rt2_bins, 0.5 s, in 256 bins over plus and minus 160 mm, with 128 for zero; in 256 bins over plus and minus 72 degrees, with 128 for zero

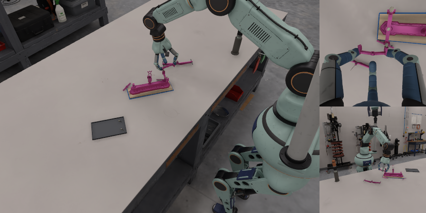R 570 -35 95, -17 -17 -97, 88 41 -22, 45, tips 0 -41 147, 33 22 146, -8 5 140. Base. Camera -13 787 836, 42 -55 -73, -80 -60 -1

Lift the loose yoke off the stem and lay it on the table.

0 128 128 128 128 128 128 202 128 128 128 128 128 128 128 128 128 128 128 128
